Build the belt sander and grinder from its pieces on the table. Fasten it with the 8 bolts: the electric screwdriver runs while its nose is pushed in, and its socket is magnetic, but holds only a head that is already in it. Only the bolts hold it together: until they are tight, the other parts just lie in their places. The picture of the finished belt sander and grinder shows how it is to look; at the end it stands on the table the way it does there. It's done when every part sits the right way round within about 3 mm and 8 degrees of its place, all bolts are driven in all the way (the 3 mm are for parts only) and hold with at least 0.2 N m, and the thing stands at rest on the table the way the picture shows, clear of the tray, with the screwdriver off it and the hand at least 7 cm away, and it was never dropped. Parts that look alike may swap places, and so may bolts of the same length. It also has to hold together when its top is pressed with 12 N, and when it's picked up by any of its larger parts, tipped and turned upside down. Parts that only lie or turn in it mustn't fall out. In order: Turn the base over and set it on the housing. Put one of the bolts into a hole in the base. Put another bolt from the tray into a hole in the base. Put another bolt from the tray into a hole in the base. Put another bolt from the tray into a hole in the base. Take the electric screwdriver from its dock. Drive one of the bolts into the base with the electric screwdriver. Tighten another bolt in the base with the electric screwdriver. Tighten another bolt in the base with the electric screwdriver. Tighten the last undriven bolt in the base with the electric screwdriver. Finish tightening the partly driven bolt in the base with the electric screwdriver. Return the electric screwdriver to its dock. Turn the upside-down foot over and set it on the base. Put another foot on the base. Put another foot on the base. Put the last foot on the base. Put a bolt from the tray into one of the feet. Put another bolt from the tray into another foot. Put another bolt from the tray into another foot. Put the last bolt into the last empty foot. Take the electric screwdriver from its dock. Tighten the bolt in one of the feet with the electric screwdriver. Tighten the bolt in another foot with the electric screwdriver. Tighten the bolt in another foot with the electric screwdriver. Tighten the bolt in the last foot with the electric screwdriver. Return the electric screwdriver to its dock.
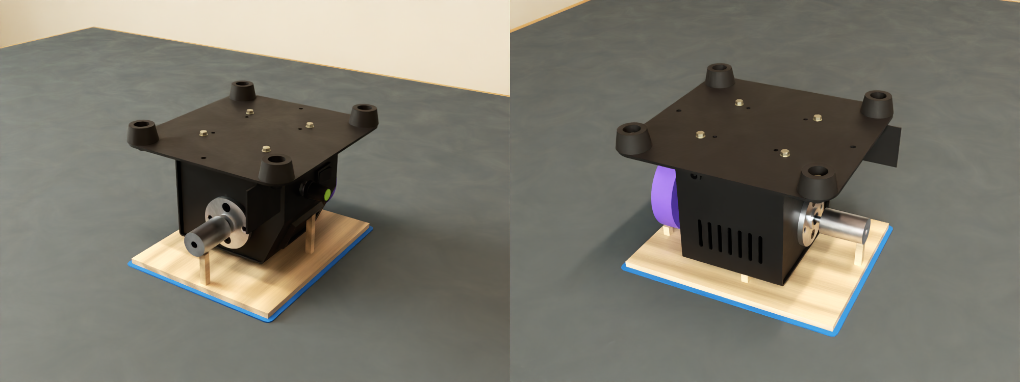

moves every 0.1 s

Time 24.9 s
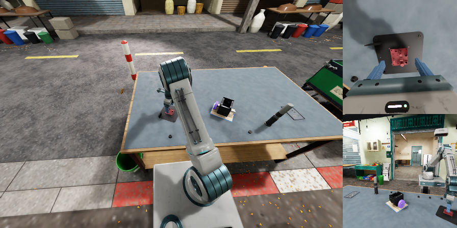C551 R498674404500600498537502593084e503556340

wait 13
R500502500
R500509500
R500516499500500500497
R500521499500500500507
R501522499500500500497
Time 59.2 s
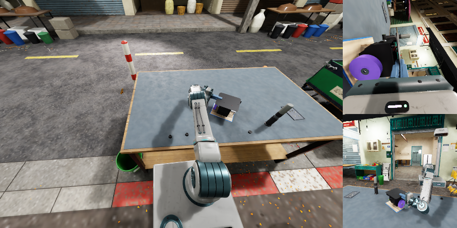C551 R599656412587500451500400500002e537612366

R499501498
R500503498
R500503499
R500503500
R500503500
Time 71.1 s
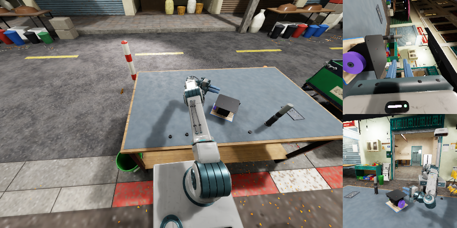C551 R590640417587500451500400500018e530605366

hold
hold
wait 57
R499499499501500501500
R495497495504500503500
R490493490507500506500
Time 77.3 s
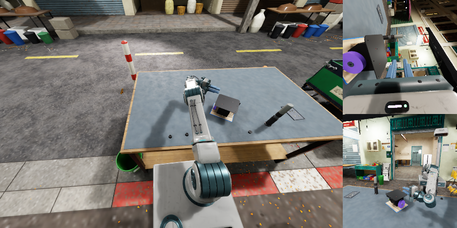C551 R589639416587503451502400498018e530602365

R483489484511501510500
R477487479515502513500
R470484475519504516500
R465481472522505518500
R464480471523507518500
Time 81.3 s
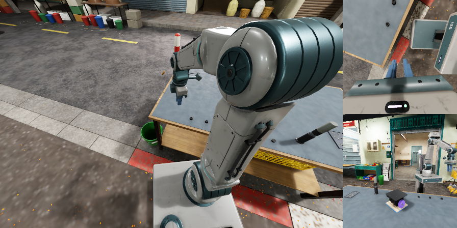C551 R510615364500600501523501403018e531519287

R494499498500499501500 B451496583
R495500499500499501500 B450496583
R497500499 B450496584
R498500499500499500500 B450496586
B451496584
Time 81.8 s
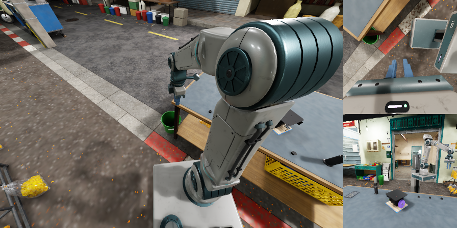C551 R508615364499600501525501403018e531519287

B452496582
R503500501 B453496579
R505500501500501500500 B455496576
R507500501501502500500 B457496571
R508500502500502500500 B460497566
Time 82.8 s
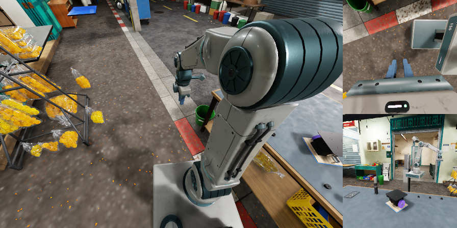C551 R515615365500600501519501402018e532519287

R514500503500503500500 B484499526
R513500502500504500500 B489499518
R514500502500504500500 B494499511
R514500503500504500500
R513501503500503500500 B500499499
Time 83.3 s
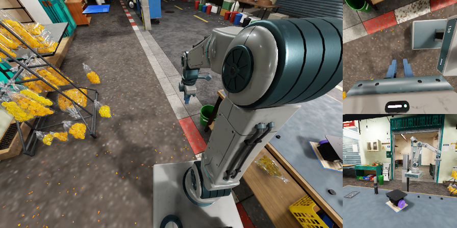C551 R522615366500600501513501401018e533519287

R511500502500502500500 B500499495
R510500500500502500500 B500499489
R510500501500503500500 B500499484
R510500501500503500500 B500499478
R510500501500503500500 B500499474
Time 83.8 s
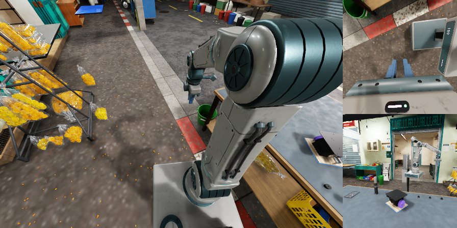C551 R527615367500600501508501400018e534519287

R509500500 B500499469
R508500501500502500500 B500499466
R508500500500502500500 B500499462
R508500500500502500500 B500499458
R508500500500502500500 B500499453
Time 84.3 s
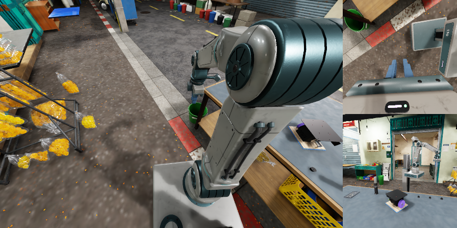C551 R532615367500600501504501400018e534519287

R508500501500502500500 B499499449
R508500500500502500500 B499499445
R507500500500502500500 B499499442
R507500500500502500500 B500499438
R506500500 B500499435
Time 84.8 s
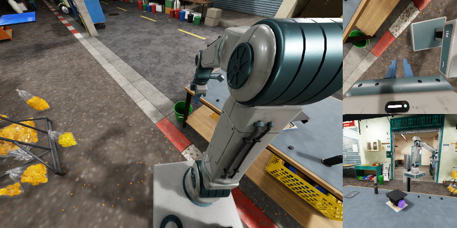C551 R536615367500600501500501400018e535519287

R506499500500502500500 B500499432
R506500500 B499499430
R506500500500501500500 B499499427
R506500500500501500500 B499499423
R506500500500502500500 B499499420
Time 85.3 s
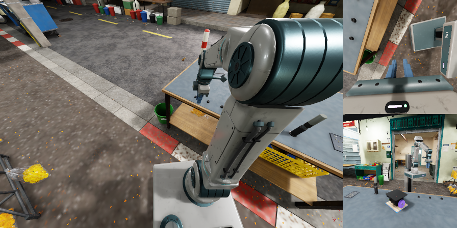C551 R539615367500600501498501400018e535519287

R505500500 B499498419
R505500499500501500500 B499498417
R504500500 B499498415
R504500500500501500500 B498498413
R504500500 B498498412
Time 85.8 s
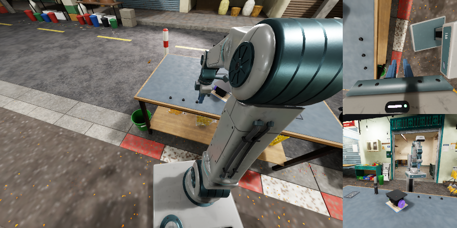C551 R541615367500600501496501400018e535519287

R503500499500501500500 B498498411
R503500500 B498498410
R502500500 B498498410
R502499499 B498498409
B498497408
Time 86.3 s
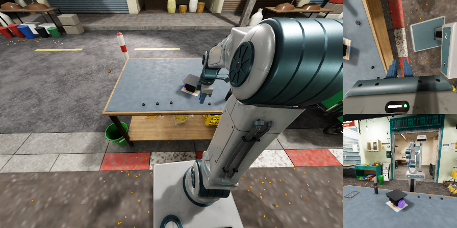C551 R542615367500600501495501400018e536519287

R501500500500501500500 B498497409
B498497409
R500500500500500500500 B499497410
B499497410
B499497412
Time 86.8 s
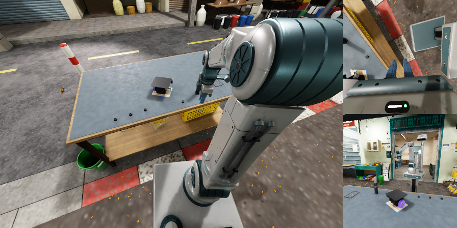C551 R543615367500600501494501400018e536519287

R499500500 B499497413
R498500500500499500500 B499497414
R497500501 B499497416
R497500500 B499497418
R497500500500499500500 B499497420
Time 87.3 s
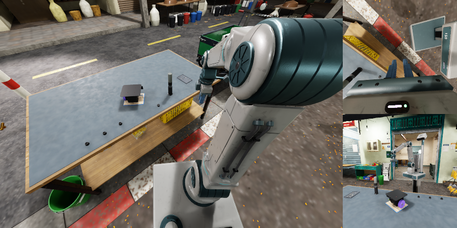C551 R542615367500600501495501400018e536519287

R497500500 B500497423
R496500500500499500500 B500497425
R495500500500499500500 B500497428
R495500500 B500497432
R495499500500498500500 B500497435
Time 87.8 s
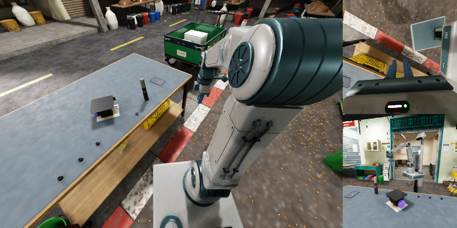C551 R539615367500600501497501400018e535519287

R494500501 B499497439
R493500500500498500500 B499497442
R494500499 B499496444
R495500500500499500500 B499496448
R494500500500498500500 B499496454
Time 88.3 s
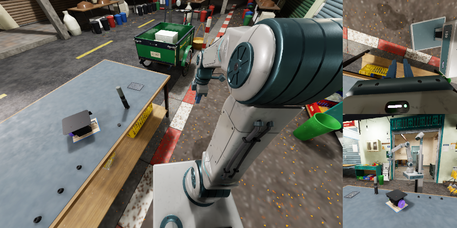C551 R536615367500600501500501400018e535519287

R492500500 B498496458
R492500500500498500500 B498496461
R493500500500498500500 B498496465
R494500500500498500500 B498496468
R493500500500498500500 B497496474
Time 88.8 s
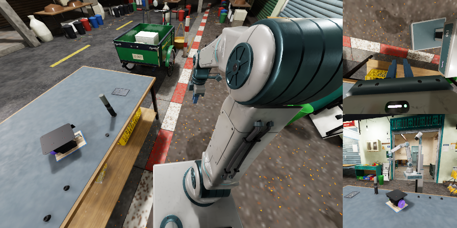C551 R533615367500600501504501400018e534519287

R492499499500498500500 B497496478
R492499499500498500500 B497496482
R493500500500498500500 B498496485
R493500500500498500500 B498496490
R492500500500498500500
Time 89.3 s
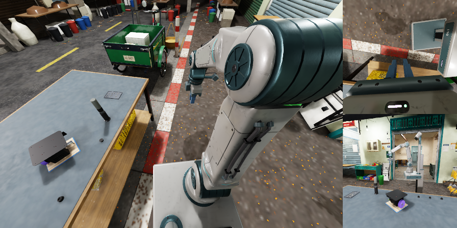C551 R529615367500600501508501400018e534519287

R490500499500498500500 B500496503
R489500498500497500500 B504496510
R487500499500497500500 B508496520
R484500499500496500500 B512496533
R481500498500495500500 B517497544
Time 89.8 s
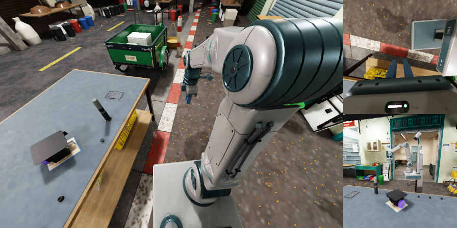C551 R522615366500600501513501401018e533519287

R481500497500495500500 B521497552
R482501498500495500500 B525498563
R483500497500495500500 B528499573
R482500496500495500500 B531500582
R483500497500496500500 B534501588
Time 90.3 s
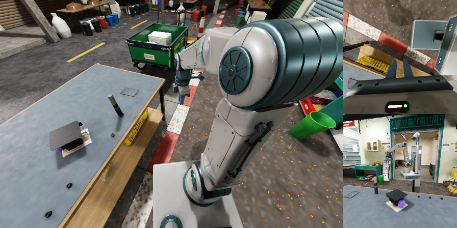C551 R512615365500600501522501402018e531519287

R486500497500497500500 B537502592
R489500498500497500500 B540503595
R491500498 B542504597
R493500498500498500500 B544504600
R495500499 B545505600
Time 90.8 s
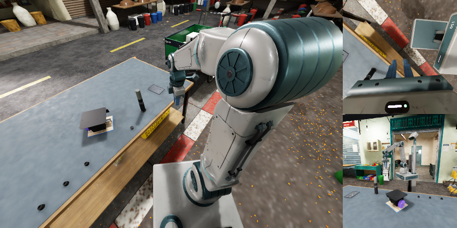C551 R507615363500600501527501404018e531519287

R497500499 B546505600
B547506599
B547506597
R501500501 B546506594
R503500501500501500500 B544506589
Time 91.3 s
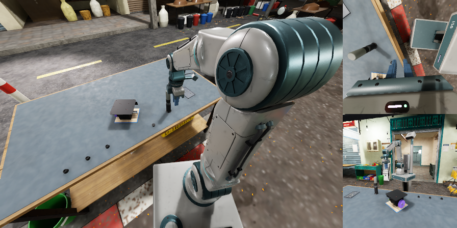C551 R506615363500600501527501404018e530519286

R506500501500502500500 B543506584
R507500501500502500500 B541506579
R508500502500502500500 B539505572
R509500502500503500500 B536505565
R511500503500503500500 B534504558
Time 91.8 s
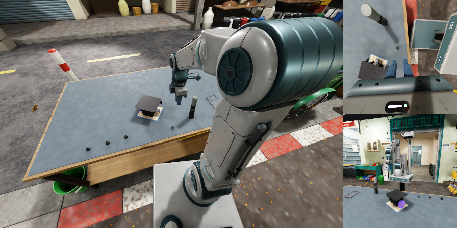C551 R510615364500600501523501403018e531519287

R511500503500503500500 B530504552
R512500502500503500500 B526503544
R512499501500503500500 B522503538
R512499501501504500500 B518503531
R511500502500504500500 B514503525
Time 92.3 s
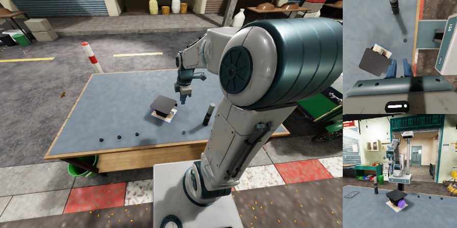C551 R516615365500600501517501402018e532519286

R512500502500503500500 B510502516
R513500502500503500500 B506502509
R514500501500504500500
R512499501500503500500
R507499501
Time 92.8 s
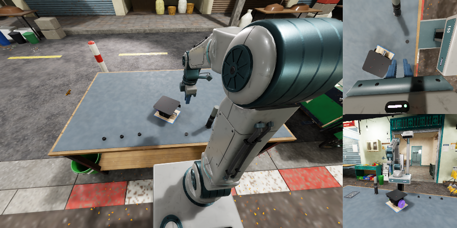C551 R523615366500600501511501401018e533519287

R503500501500501500500
hold
hold
hold
R501500500
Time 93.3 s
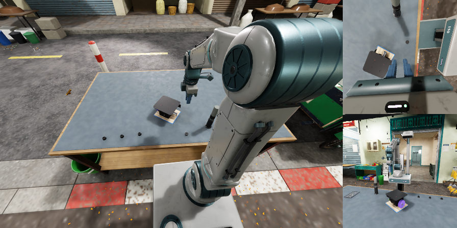C551 R523615367500600501511501401018e533519287

hold
hold
B500500500
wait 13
R504501502
R512503505500499500500
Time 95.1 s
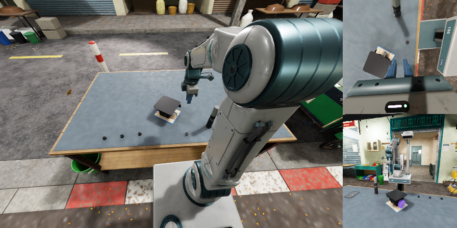C551 R525615367500600501511501401018e533519287

R522505507500498500500
R529507509500498500500
R536508510500497500500
R543509511500496500500
R548511511500496500503
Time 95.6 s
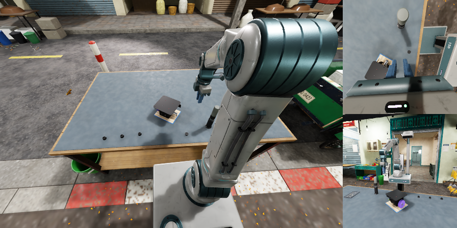C551 R543619372499600501516501401018e536520293

R549512511500497500500
R548512513500496500500
R548510514501496500496
R548509514501496499495
R548509513500497499500
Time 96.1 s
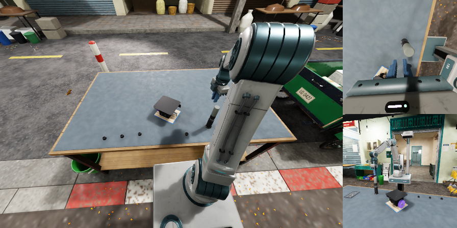C551 R568625379499600501523501403016e542524304

R546515513500497500500
R543524512500497500500
R539531511500497500500
R534535510501497499500
R532537510501497499500
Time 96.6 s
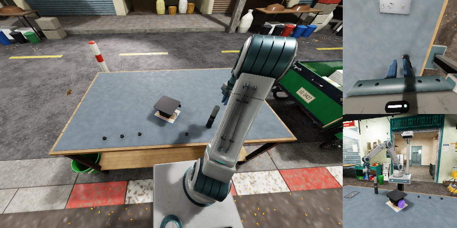C551 R589640385499600501528501404016e553533318

R532537508500497500500
R533536508500497500503
R534536509
R532535509501498499497
R529534508501497500500
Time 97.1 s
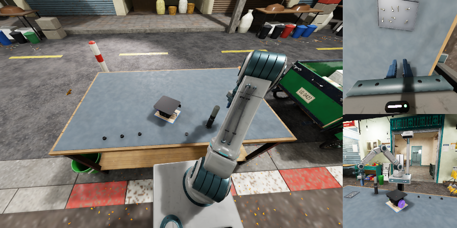C551 R606659389499600500533501406014e566546330

R526530507
R524526507500498500500
R521523506e513522513
R518521505500499499500
R514517504501499499500
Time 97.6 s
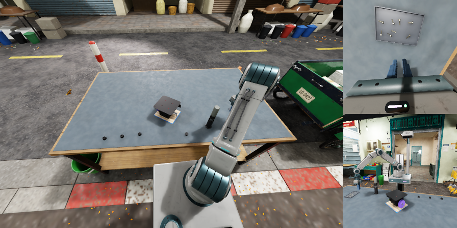C551 R618672393499600500536500407014e576559337

R511513503501499500500
R508508501
R503504500
hold
hold
